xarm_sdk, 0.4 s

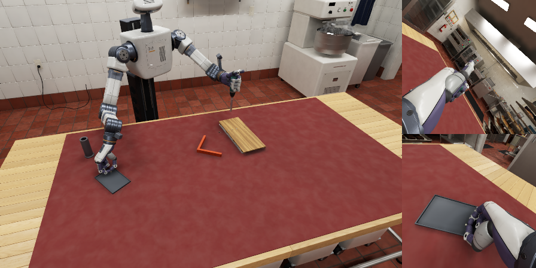R 511 -613 1, 35 4 -94, -9 -99 -8, 0, tips 18 41 106, 19 54 107, 7 45 63, -11 43 56, -22 41 51. L 744 -20 332, 54 -84 5, -84 -54 -6, 0, tips 66 -95 79, 22 -45 77, 5 -42 76, -11 -39 75, -29 -45 76. Base. Camera 1396 -901 833, -56 57 -59, 72 70 0
right.set_servo_cartesian([511.3, -613.3, 1.5, -175.2, -19.9, -6.5])
right.set_gripper_position(0)
right.move_thumb(17.7, 40.8, 105.5)
right.move_index(19.0, 53.6, 107.2)
right.move_middle(6.8, 45.0, 63.0)
right.move_ring(-10.5, 43.3, 55.8)
right.move_little(-21.8, 41.5, 50.9)
left.set_servo_cartesian([744.1, -19.6, 331.6, -53.0, -85.5, 175.5])
left.set_gripper_position(0)
left.move_thumb(66.0, -94.7, 79.4)
left.move_index(22.0, -44.6, 77.0)
left.move_middle(4.6, -41.6, 75.7)
left.move_ring(-11.2, -39.3, 74.7)
left.move_little(-28.7, -44.8, 75.8)
base.move(0.0, 0.0, 0.0)

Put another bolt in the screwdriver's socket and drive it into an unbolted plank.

right.set_servo_cartesian([510.6, -612.6, 3.5, -175.2, -20.0, -6.5])
right.move_thumb(18.7, 45.1, 103.1)
right.move_index(19.9, 49.6, 104.3)
right.move_middle(6.9, 45.1, 63.1)
right.move_ring(-10.8, 43.6, 55.4)
right.move_little(-21.4, 41.5, 50.9)
left.set_servo_cartesian([742.3, -22.1, 335.0, -56.6, -85.6, 179.1])
left.move_thumb(64.0, -95.7, 79.8)
left.move_index(22.2, -44.8, 73.2)
left.move_middle(4.6, -42.6, 71.1)
left.move_ring(-11.2, -39.8, 71.1)
left.move_little(-28.7, -44.6, 74.6)
base.move(-0.1, -0.2, 0.0)
